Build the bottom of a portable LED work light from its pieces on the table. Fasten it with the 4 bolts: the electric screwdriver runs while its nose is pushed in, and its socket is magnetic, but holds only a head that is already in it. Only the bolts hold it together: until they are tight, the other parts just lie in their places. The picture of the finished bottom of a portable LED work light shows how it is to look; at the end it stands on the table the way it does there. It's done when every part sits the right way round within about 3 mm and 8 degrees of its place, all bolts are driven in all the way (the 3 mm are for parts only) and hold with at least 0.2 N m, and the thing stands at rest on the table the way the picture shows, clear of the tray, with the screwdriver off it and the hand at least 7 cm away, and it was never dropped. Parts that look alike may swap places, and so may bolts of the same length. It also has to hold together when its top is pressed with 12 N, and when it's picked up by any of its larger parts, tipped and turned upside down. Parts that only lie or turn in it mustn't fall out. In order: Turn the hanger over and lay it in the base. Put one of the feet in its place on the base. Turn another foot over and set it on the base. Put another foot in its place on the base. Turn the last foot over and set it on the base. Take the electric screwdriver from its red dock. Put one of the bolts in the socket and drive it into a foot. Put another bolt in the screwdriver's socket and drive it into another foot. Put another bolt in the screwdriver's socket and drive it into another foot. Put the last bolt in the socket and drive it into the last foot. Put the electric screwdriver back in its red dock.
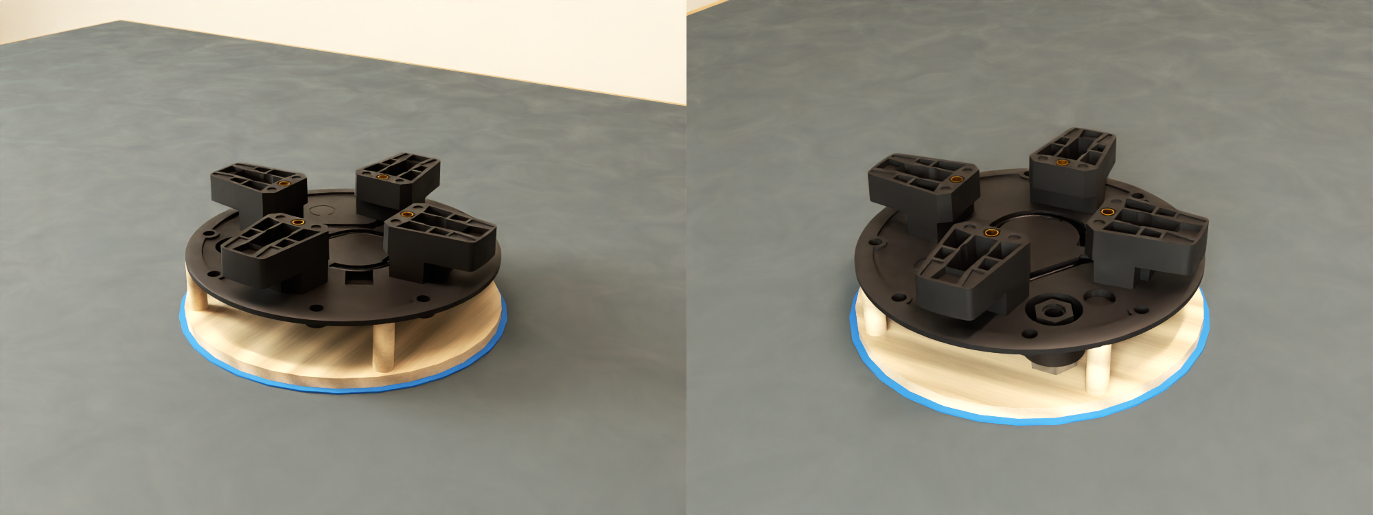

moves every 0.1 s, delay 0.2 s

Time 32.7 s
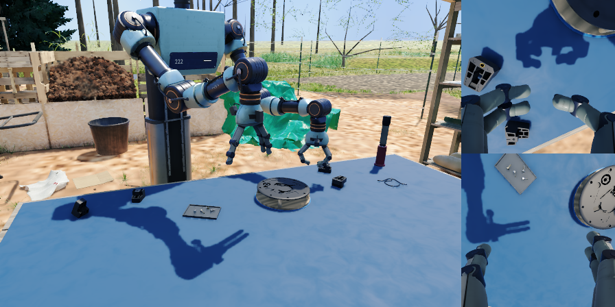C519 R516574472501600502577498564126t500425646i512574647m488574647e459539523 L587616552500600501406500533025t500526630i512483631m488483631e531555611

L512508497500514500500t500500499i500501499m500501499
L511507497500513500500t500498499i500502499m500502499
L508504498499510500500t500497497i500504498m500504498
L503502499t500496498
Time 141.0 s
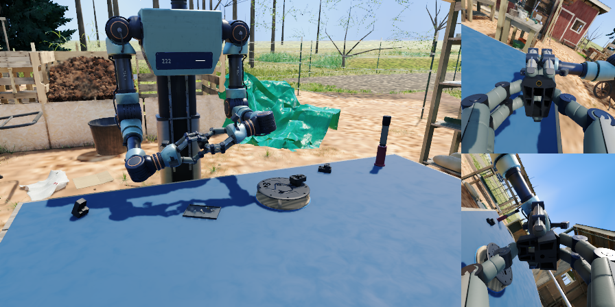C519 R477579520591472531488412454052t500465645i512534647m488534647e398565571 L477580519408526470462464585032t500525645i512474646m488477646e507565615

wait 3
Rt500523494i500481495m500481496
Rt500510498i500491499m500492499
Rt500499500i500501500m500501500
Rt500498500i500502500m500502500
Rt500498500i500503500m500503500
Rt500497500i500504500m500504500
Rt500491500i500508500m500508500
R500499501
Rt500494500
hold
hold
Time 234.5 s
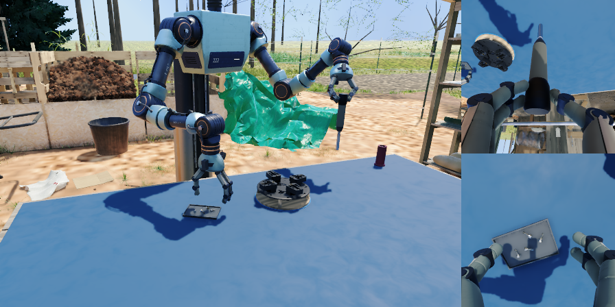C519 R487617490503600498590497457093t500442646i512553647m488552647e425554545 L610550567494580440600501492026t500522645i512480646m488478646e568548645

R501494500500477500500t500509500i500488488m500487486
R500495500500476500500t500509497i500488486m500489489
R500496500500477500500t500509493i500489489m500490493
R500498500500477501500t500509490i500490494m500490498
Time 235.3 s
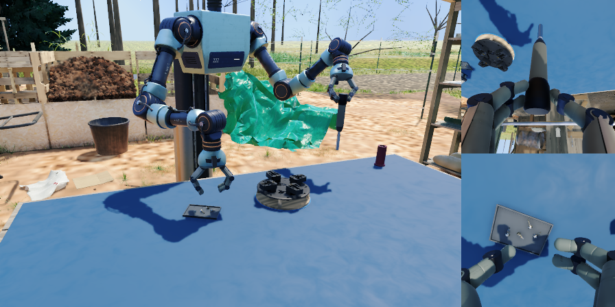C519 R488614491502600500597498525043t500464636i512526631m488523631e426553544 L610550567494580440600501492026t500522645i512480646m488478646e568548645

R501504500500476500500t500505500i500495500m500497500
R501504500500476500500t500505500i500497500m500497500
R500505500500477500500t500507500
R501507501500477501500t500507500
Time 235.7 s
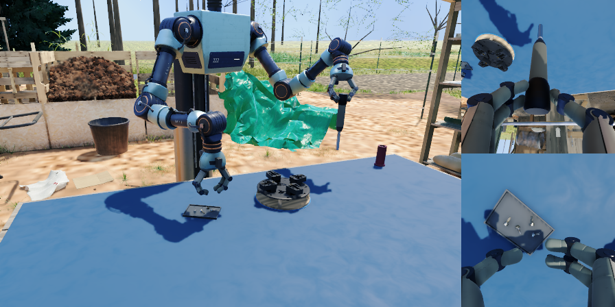C519 R488615492502600501582498557026t500473629i512516631m488515631e427554544 L610550567494580440600501492026t500522645i512480646m488478646e568548645

R501508501500477501500t500506500
R501508500500477500500t500505500
R500508500500477500500t500500499m500499500
R500509500500477500500t500502499i500498499m500497499
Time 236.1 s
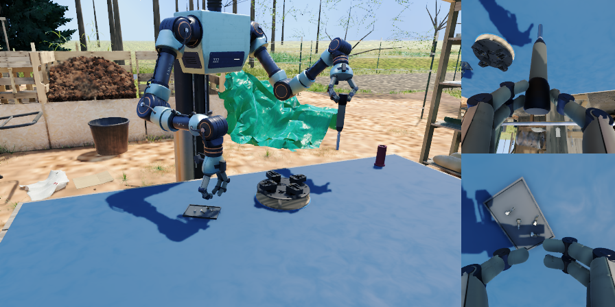C519 R488619492500600502557498582016t500481630i512514631m488514631e429555545 L610550567494580440600501492026t500522645i512480646m488478646e568548645

R500510500500477500500t500504498i500496498m500496498
R500507500500482500500t500505498m500496498
R500505501500487500500t500502501i500501501m500502501
R500502501500492500500i500503501
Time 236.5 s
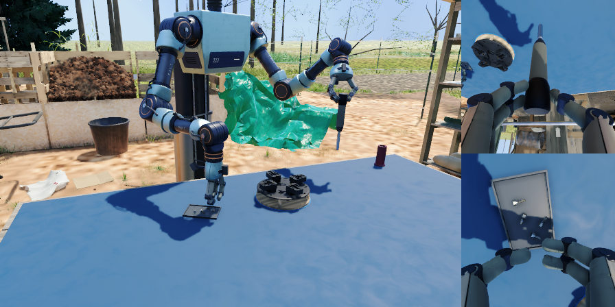C519 R488623492500600502526498597012t500484629i512512630m488512630e431555546 L610550567494580440600501492026t500522645i512480646m488478646e568548645

hold
hold
hold
hold
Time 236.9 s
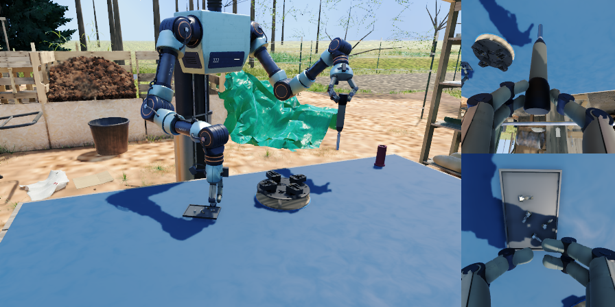C519 R488625492499600503513497599010t500486629i512513630m488513631e432556546 L610550567494580440600501492026t500522645i512480646m488478646e568548645

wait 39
R499500501
R499505501
R500510501
R500512501
R500511501
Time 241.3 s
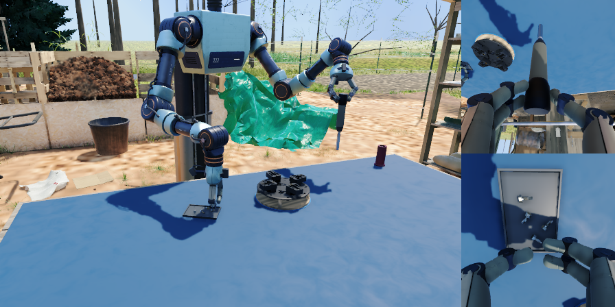C519 R488626492500600503513497599011t500486630i512514630m488513631e432556546 L610550567494580440600501492026t500522645i512480646m488478646e568548645

R500508501
R499505501
R499504501
R499505501
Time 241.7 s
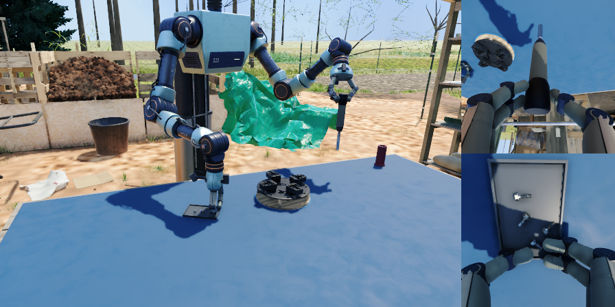C519 R488631492500600503513497599011t500486630i512514630m488513631e434557547 L610550567494580440600501492026t500522645i512480646m488478646e568548645

hold
Rt500504500i500497500m500499502 L500499500
Rt500506500i500495500m500498502
hold
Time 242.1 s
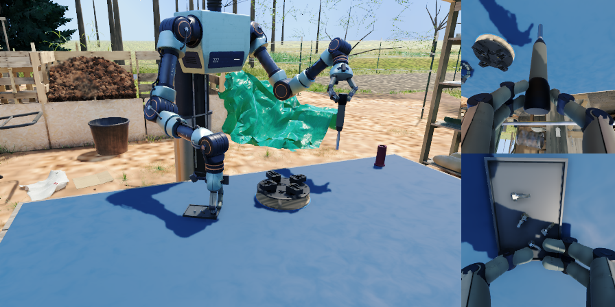C519 R488632492500600503513497599010t500486630i512514630m488512628e435557547 L610549567494580440600501492026t500522645i512480646m488478646e568548645

R498503500t500504500i500495500m500498503
Rt500504500i500495500m500498503
Ri500495500m500498503
Rt500503500m500498503
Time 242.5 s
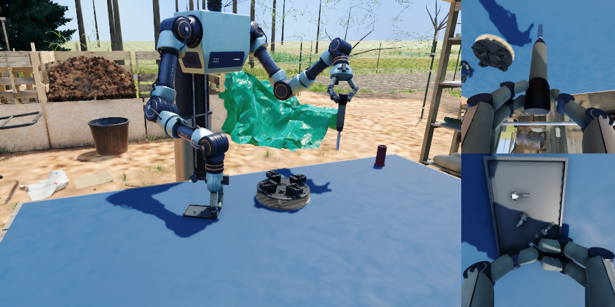C519 R488632492500600503513497599000t500492630i512508631m488510628e435557547 L610550567494580440600501492026t500522645i512480646m488478646e568548645

Rt500499500m500498503
Ri500500499m500498503 Li500514495
Rm500498503
Rm500498503
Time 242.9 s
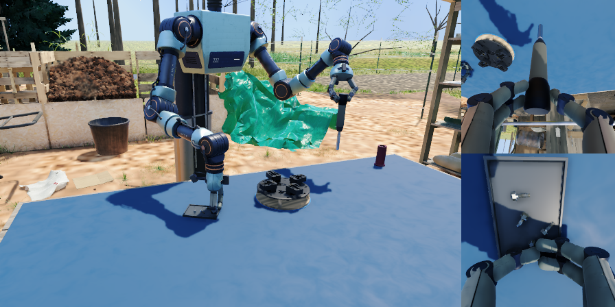C519 R488632492500600503513497599000t500493630i512505631m488507628e435557547 L610550567494580440600501492026t500522645i512480646m488478646e568548645

Rt500501499i500498499m500503502
Rt500503498i500497499m500502502
hold
hold
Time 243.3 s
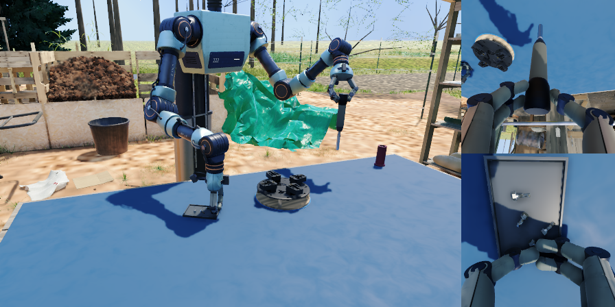C519 R488632492500600502513498599000t500493629i512505630m488504627e435557547 L610550567494580440600501492026t500522645i512480646m488478646e568548645

R498497501
R498491501
R499486500i500497499
R500484500
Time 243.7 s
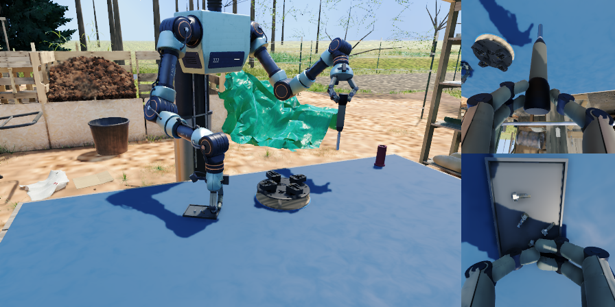C519 R488631492500600503513497599000t500494629i512505630m488506629e435557547 L610550567494580440600501492026t500522645i512480646m488478646e568548645

R500489501
hold
Rt500503499
hold
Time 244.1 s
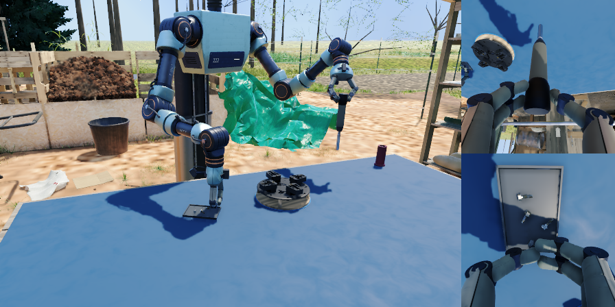C519 R488626492500600503513497599000t500494629i512504630m488506629e433556546 L610550567494580440600501492026t500522645i512480646m488478646e568548645

hold
hold
Ri500496498m500499500
hold
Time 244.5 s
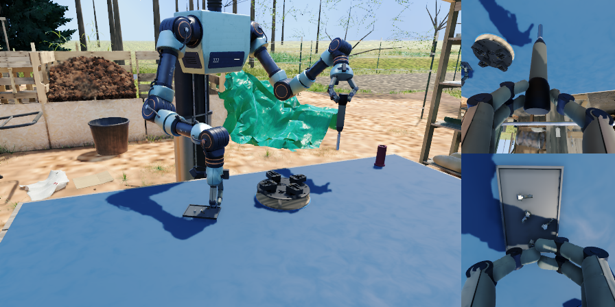C519 R488627492500600503513497599000t500494629i512505631m488506630e433556546 L610550567494580440600501492026t500522645i512480646m488478646e568548645

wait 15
R499498501
hold
hold
hold
hold
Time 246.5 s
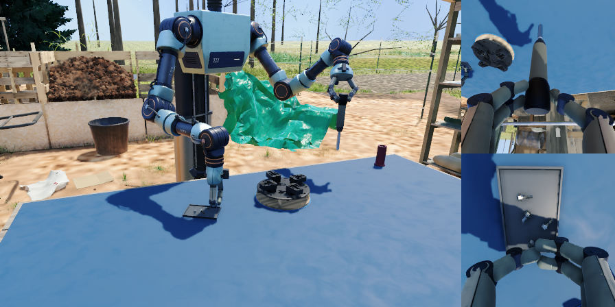C519 R488626492500600503513497599000t500494629i512505631m488506630e433556546 L610550567494580440600501492026t500522645i512480646m488478646e568548645

hold
hold
hold
hold
Rt500502499
hold
hold
Ri500496497
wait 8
R500498501 L499497502499501500500
R502493503501503499500 L494493500497503500500
R506486505502507498500 L488487498496506501500
R514483509506514495500 L482481496493510502500
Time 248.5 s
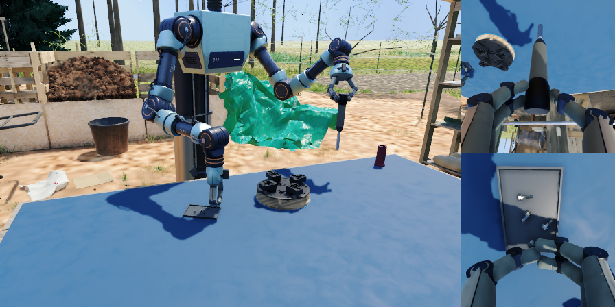C519 R488626492500600503514497599000t500494629i512504631m488506630e433556546 L610549567494579440600501491026t500522645i512480646m488478646e568548645

R522483514510521493500 L478476494491513503500
R527483516513525493500 L475474494490515504500
R528482517515526494500 L474473495490515504500
R528482517516527495500 L476474495490514503500
